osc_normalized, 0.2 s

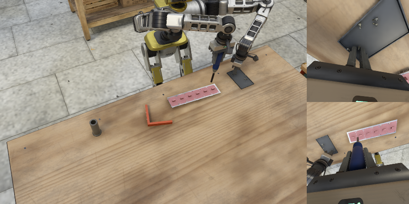R 433 51 1023, 0 0 -100, 0 -100 0, 32. L 348 282 776, 0 0 -100, 67 -75 0, 11. Base. Camera 1167 -568 1876, -56 21 -80, 35 94 0

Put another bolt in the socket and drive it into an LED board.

[0.000, 0.000, 0.000, 0.000, 0.000, 0.000, 1.00, -0.003, -0.002, 0.000, 0.000, 0.000, 0.000, 0.81, 0.000, 0.000, 0.000]
